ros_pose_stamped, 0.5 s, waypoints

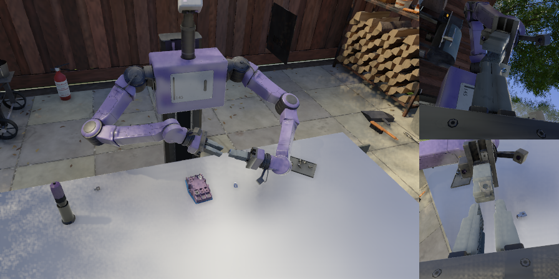R 461 27 169, 29 86 -42, 85 -43 -29, 18. L 476 78 158, -39 -90 18, 34 4 94, 0. Base. Camera 1320 -309 958, -74 25 -62, 29 96 4
right_pose: {position: {x: 0.4608, y: 0.0271, z: 0.1695}, orientation: {x: -0.756, y: -0.374, z: -0.378, w: 0.380}}
right_gripper: {position: 0.0178}
left_pose: {position: {x: 0.4757, y: 0.0777, z: 0.1582}, orientation: {x: 0.639, y: -0.035, z: -0.263, w: 0.722}}
left_gripper: {position: 0.0000}
base: {forward: 0.0000, left: 0.0000, turn_left: 0.000}

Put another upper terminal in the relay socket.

right_pose: {position: {x: 0.4688, y: 0.0496, z: 0.1601}, orientation: {x: -0.753, y: -0.373, z: -0.382, w: 0.384}}
left_pose: {position: {x: 0.4756, y: 0.0776, z: 0.1580}, orientation: {x: 0.639, y: -0.035, z: -0.263, w: 0.722}}
